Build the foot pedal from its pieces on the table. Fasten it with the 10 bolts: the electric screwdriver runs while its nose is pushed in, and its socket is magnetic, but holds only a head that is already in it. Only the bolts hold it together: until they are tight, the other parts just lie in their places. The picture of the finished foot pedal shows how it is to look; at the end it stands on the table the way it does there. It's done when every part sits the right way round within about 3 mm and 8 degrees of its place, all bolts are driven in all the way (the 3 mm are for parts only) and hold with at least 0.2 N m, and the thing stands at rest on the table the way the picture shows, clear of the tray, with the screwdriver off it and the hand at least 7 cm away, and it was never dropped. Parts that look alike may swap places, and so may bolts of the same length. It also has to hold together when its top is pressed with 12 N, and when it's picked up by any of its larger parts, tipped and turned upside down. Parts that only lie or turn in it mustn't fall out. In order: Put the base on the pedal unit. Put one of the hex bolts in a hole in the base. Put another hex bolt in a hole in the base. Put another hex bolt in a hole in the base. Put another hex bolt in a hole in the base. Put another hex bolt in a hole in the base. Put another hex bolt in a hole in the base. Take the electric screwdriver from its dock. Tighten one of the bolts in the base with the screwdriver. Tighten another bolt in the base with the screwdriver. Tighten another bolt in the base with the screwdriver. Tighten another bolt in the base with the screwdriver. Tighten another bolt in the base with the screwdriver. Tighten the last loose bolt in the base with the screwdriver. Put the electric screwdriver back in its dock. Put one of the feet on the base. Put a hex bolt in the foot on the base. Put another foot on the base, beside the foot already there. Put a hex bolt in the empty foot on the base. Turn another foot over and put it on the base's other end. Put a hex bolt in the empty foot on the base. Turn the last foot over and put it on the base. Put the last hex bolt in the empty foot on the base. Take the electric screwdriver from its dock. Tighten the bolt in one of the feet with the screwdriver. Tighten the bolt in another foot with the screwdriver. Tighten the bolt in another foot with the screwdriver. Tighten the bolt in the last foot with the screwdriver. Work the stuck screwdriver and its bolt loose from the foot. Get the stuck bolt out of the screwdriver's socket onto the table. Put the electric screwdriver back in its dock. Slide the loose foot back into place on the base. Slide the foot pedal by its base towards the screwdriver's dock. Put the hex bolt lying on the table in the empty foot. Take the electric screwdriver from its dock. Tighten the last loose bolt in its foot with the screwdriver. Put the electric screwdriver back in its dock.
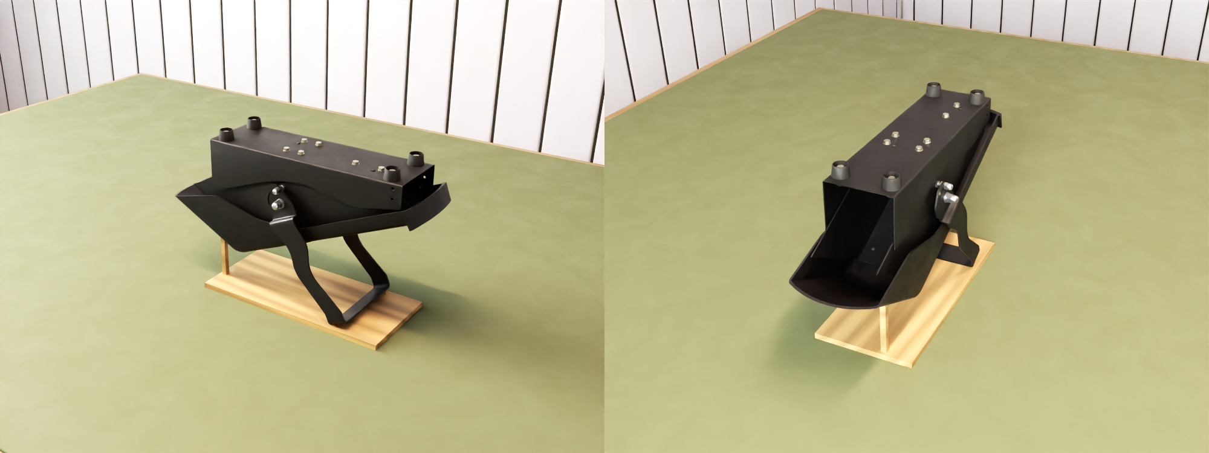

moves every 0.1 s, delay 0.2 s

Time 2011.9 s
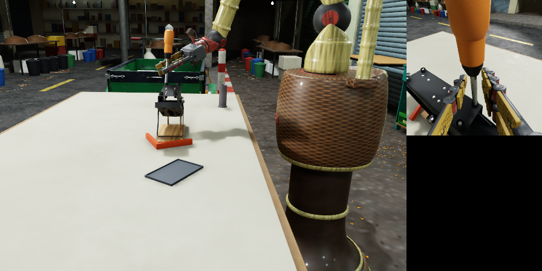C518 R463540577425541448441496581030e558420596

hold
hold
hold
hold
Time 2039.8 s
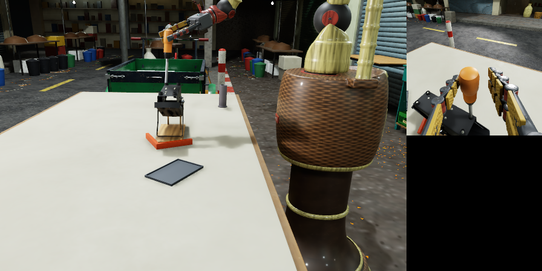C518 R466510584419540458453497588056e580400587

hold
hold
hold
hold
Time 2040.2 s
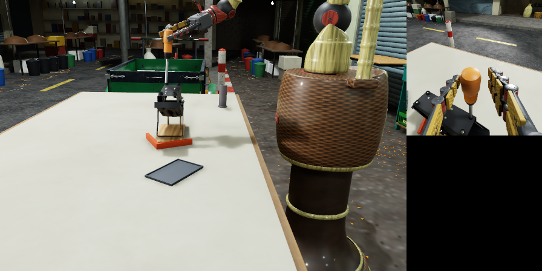C518 R466510584419540458453497588056e580400587

hold
hold
hold
hold
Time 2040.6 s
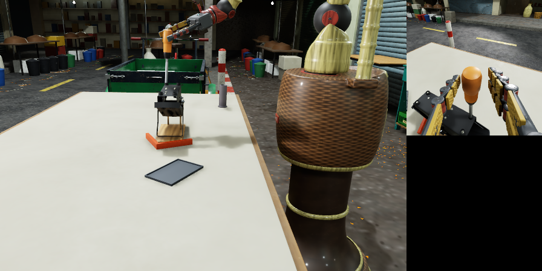C518 R466510584419540458453497588056e580400587

hold
hold
hold
hold
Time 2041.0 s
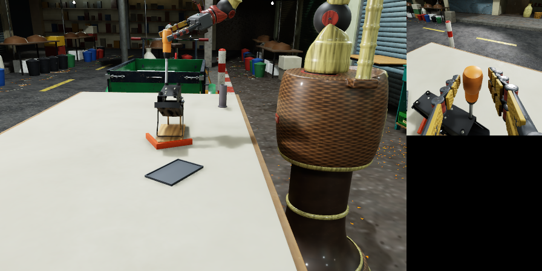C518 R466510584419540458453497588056e580400587

hold
hold
R501499501
R500499502
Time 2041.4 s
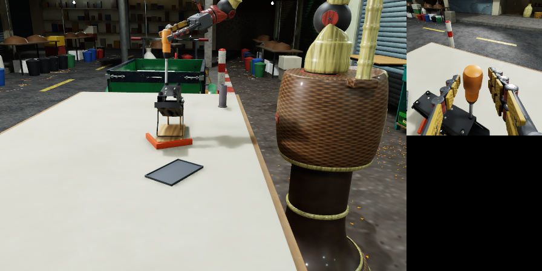C518 R466510584419540458453497588056e580400587

hold
hold
hold
hold
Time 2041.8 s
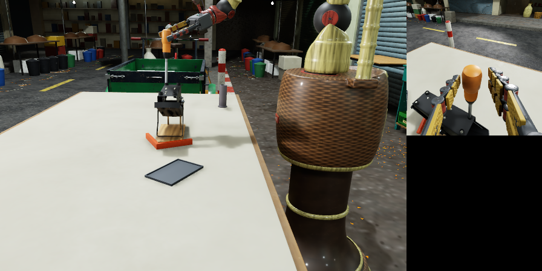C518 R466510584419540458453497588056e580400587

hold
hold
R501498500
hold
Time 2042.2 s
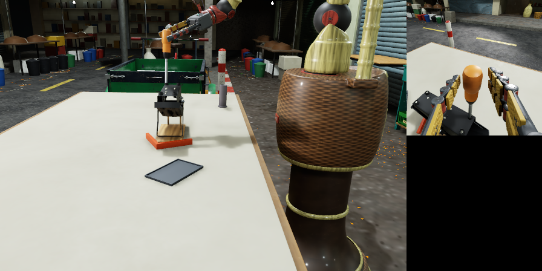C518 R466510584419540458453497588056e580400587

hold
hold
hold
hold
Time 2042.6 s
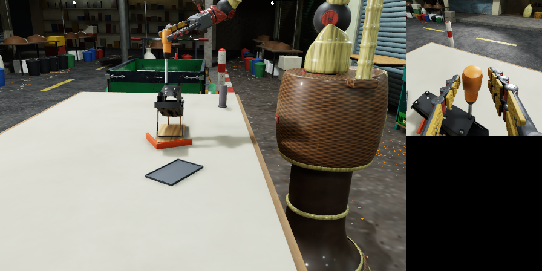C518 R466510584419540458453497588056e580400587

hold
hold
hold
hold
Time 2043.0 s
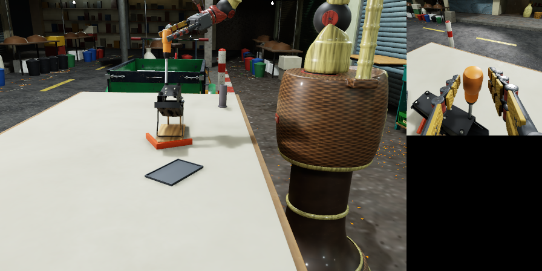C518 R466510584419540458453497588056e580400587

hold
hold
hold
R504498495
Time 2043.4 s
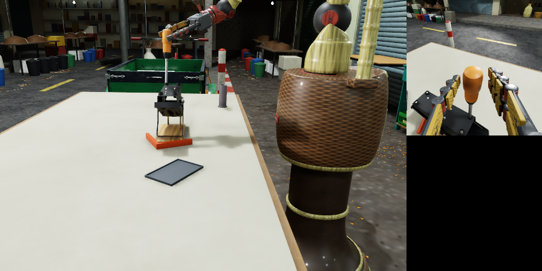C518 R466510584419540458453497588056e580400587

R507498490
R507499489
hold
R502499498
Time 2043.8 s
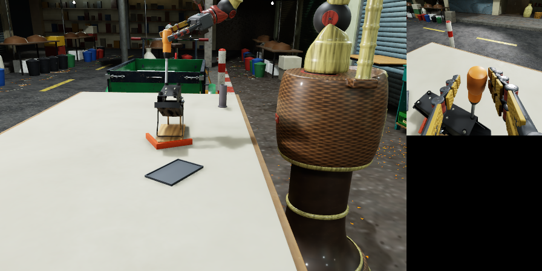C518 R467510582419540458453497588056e581400586

R501498500
R501498500
hold
hold
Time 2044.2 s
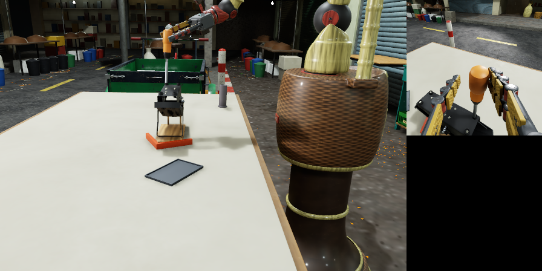C518 R468510581418540458453497588056e581400586

hold
hold
hold
hold
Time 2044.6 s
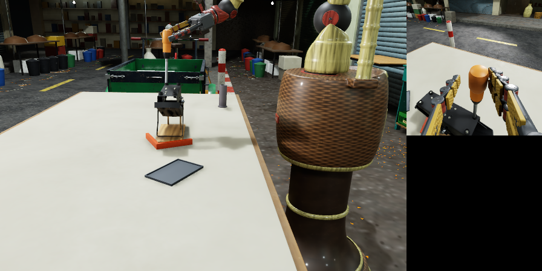C518 R468510581419540458453497588056e581400586

hold
hold
hold
hold
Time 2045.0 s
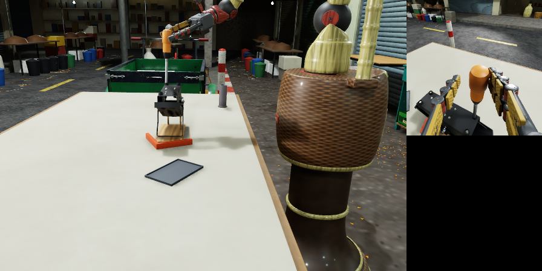C518 R468510581419540458453497588056e581400586

hold
hold
hold
hold
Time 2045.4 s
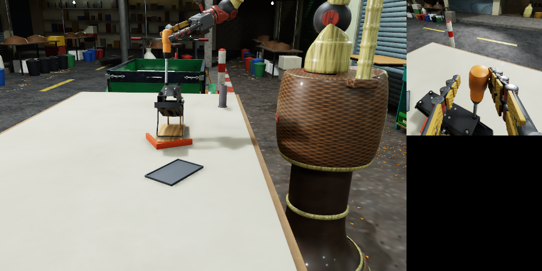C518 R468510581418540458453497588056e581400586

hold
hold
hold
hold
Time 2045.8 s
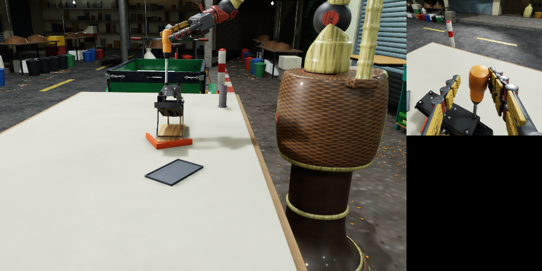C518 R468510581419540458453497588056e581400586

hold
hold
hold
hold
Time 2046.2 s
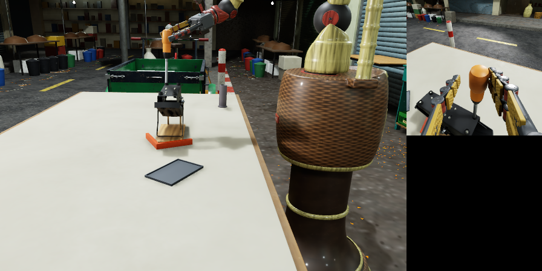C518 R468510581419540458453497588056e581400586

hold
hold
hold
hold
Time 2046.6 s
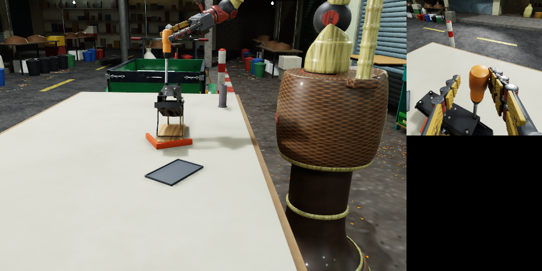C518 R468510581419540458453497588056e581400586

hold
hold
hold
hold
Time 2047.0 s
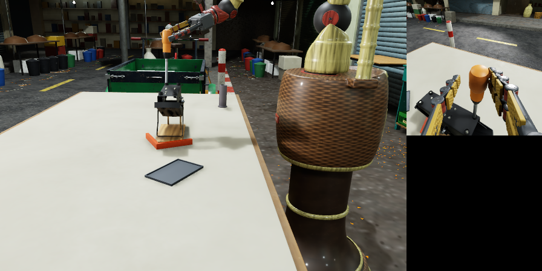C518 R468510581418540458453497588056e581400586

hold
hold
hold
hold
